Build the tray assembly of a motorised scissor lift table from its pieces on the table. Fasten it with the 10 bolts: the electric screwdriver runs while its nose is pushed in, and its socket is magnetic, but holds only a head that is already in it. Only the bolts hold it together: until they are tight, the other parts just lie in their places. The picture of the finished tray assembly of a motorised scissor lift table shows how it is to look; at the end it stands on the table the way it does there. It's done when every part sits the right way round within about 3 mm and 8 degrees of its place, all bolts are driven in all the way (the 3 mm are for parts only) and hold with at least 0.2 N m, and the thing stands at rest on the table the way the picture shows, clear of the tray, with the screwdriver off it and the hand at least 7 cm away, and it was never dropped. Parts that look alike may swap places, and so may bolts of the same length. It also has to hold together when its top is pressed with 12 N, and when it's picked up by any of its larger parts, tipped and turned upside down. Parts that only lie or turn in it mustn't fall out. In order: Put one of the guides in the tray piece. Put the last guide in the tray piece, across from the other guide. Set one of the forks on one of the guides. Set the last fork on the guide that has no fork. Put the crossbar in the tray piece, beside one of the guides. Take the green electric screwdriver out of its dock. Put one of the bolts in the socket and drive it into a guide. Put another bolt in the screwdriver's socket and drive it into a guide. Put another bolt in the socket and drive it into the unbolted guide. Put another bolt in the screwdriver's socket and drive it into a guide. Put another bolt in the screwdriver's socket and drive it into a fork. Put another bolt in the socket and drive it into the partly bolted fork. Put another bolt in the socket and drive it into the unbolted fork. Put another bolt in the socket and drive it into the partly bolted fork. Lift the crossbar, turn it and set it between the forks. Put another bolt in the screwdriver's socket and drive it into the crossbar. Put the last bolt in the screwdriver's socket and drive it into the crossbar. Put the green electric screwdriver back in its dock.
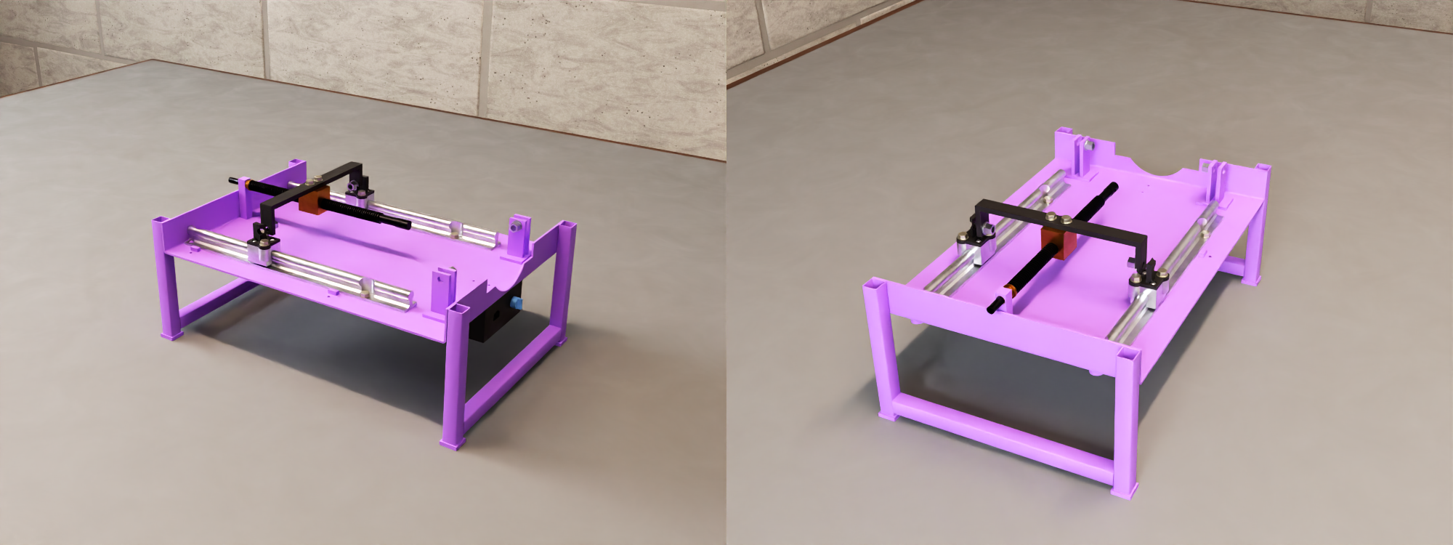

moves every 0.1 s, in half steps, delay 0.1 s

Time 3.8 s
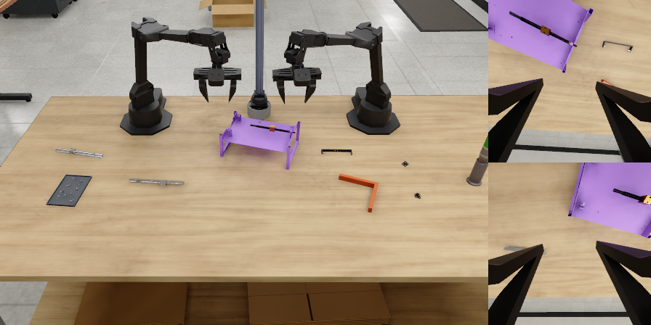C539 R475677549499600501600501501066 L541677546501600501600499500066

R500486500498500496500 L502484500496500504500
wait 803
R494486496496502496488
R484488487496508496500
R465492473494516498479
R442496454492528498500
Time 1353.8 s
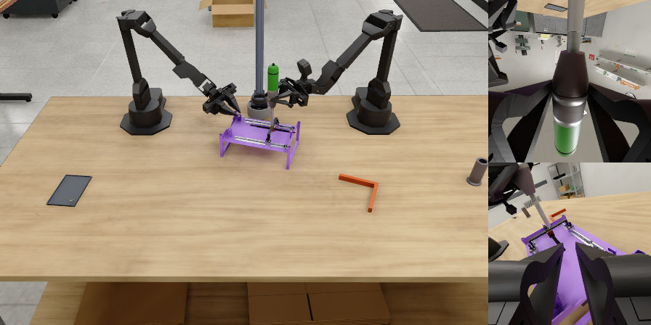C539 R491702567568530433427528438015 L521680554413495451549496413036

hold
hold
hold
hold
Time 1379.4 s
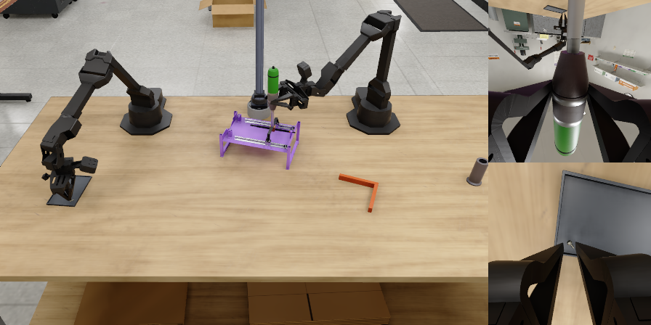C539 R357735493504600501488499599015 L521682553414495450550497414036

hold
hold
hold
hold
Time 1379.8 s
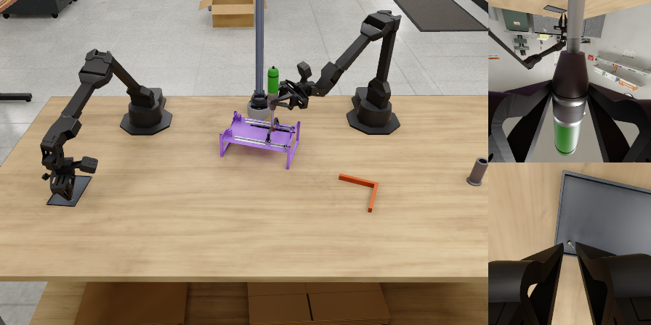C539 R357735493504600501488499599015 L521682553414495450550497414036

hold
hold
hold
hold
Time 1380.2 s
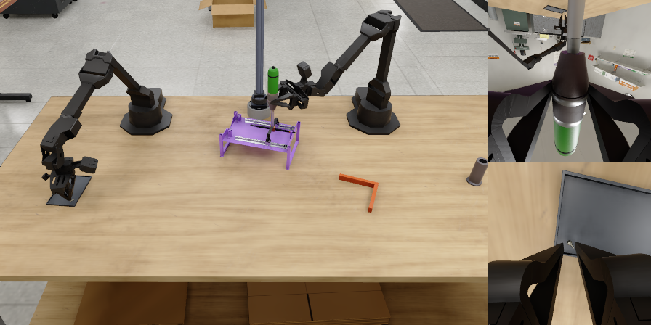C539 R357735493504600501488499599015 L521682553414495450550497414036

hold
hold
hold
R498476492492502502500 L504480502498500504500
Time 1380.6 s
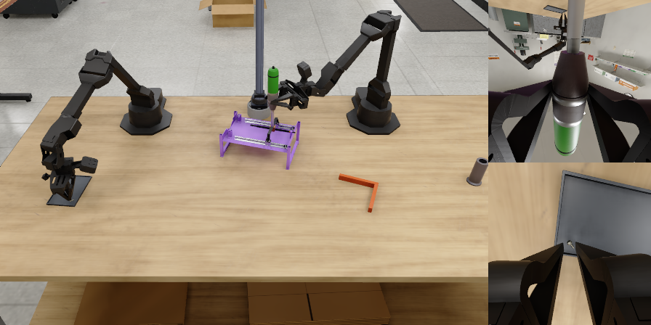C539 R357735493504600501488499599015 L521682553414495450550497414036

R498472494492504502500 L512422508491500516500
R498470494490506502500 L514394510487500522500
L514402510
R496468492 L510422508
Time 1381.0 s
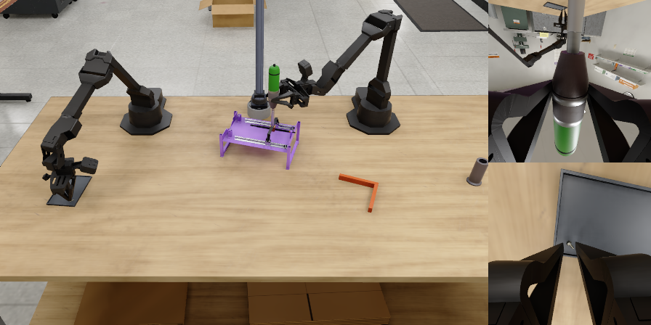C539 R357736493504600501490499599015 L522677554414492450550497414036

R498472492492500502500 L504450502494500512500
R498476492494500500500 L502462502
hold
hold
L502464502496500508500
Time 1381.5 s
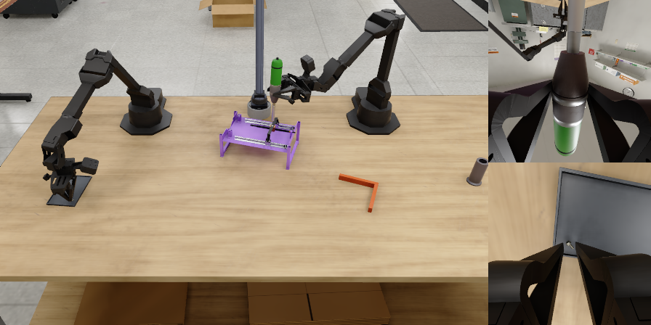C539 R357736493504600501490500600015 L523675554414489450551497414036

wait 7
R496478492494500502500
R498482494
R498486494
R498490494
R498490494492500502500
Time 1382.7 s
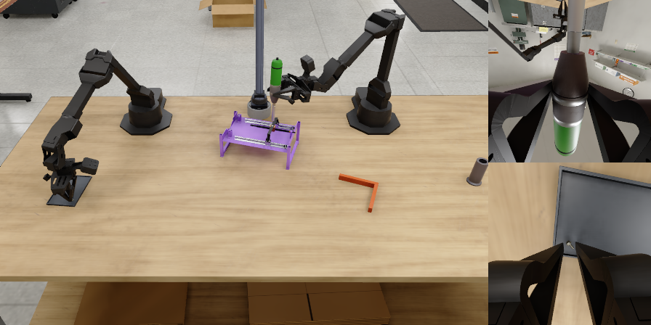C539 R357736493504600500490500600015 L523675554414490450551497414036

R498492494
R498490494
R498486494
hold
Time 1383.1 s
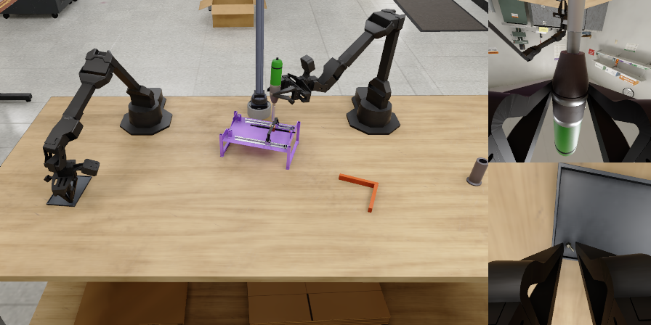C539 R357738493504600499490501600015 L523675554414490450551497414036

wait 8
R498482494
hold
R498480494
R498478492
R498476492494500502493
hold
R498474490
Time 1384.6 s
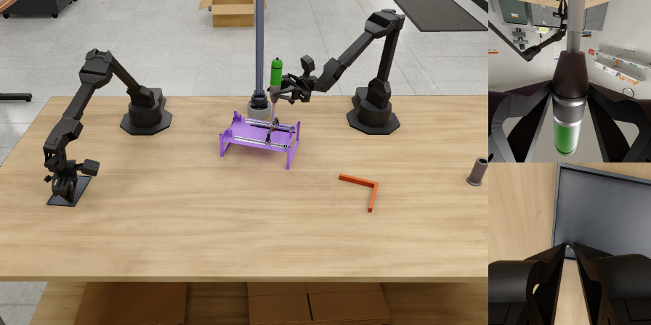C539 R357738493504600499490501600006 L523675554414490450551497414036

hold
R496476490
R490480490
R488482490496500502500
R488476490494500502500
R488474490494500502509
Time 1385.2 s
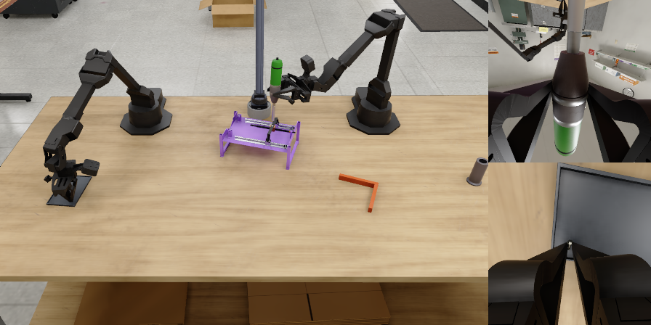C539 R357738493504600499490501600006 L523675554414490450551497414036

R492474492
hold
hold
R496470488
